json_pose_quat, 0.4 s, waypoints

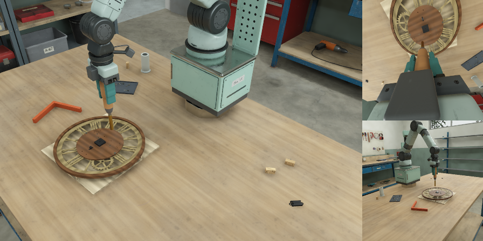R 437 -57 218, 0 0 -100, -7 -100 0, 34. Camera 889 698 791, -57 -54 -62, -70 71 2
{"arm": {"position": [0.437, -0.057, 0.218], "rotation": [0.002, -0.999, 0.037, -0.001], "gripper": 0.034}}

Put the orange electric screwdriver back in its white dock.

{"arm": {"position": [0.335, -0.174, 0.241], "rotation": [0.000, -0.968, 0.251, 0.000], "gripper": 0.000}}
